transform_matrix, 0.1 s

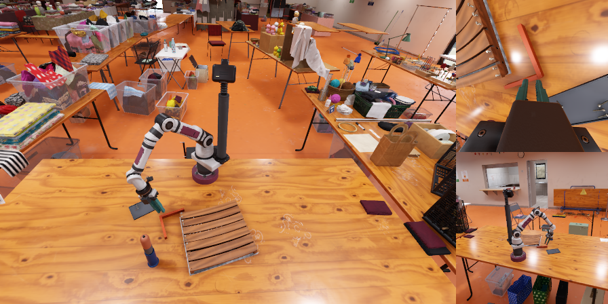R 374 64 57, -20 31 -93, 55 -75 -37, 16. Camera 667 728 979, -61 -50 -62, -66 75 5
matrix: 0.807 0.554 -0.203 0.374 0.590 -0.745 0.311 0.064 0.021 -0.371 -0.928 0.057; gripper: 0.016

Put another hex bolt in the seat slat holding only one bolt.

matrix: 0.607 0.781 -0.144 0.370 0.792 -0.582 0.184 0.032 0.059 -0.226 -0.972 0.056
